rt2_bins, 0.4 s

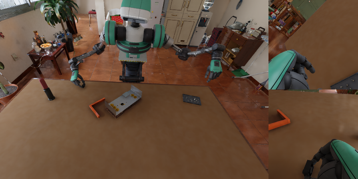R 336 -435 785, 14 53 -84, 97 -26 1, 15, tips 15 25 124, 15 66 125, 7 44 66, -10 42 59, -21 41 54. L 442 544 1002, 0 0 -100, -99 17 0, 23, tips 15 -20 125, 15 -73 125, 7 -44 75, -9 -40 66, -21 -39 60. Base. Camera 1155 -37 1515, -74 5 -68, 1 100 7

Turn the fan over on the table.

0 128 126 126 162 119 127 255 128 128 128 128 128 128 128 128 128 128 128 128 128 128 128 128 128 128 128 128 128 193 128 128 128 128 128 128 128 128 128 128 128 128 128 128 128 128 128 128
